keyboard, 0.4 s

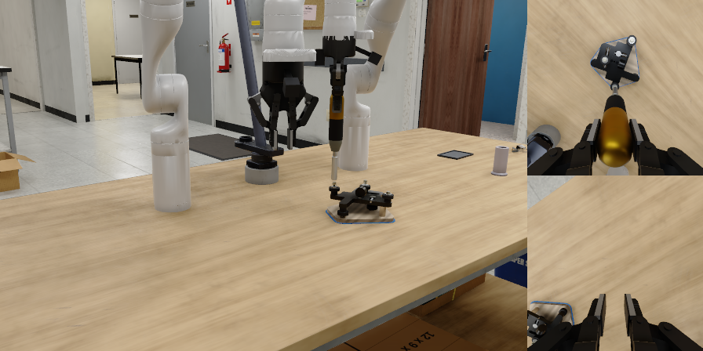R 35 188 982, 0 100 0, -99 0 -14, 22. L 171 156 1246, 0 100 0, -13 0 -99, 33. Camera 1189, 0 26 97, 100 0 0

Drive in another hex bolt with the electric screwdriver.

L> d1 f3 w1 x33
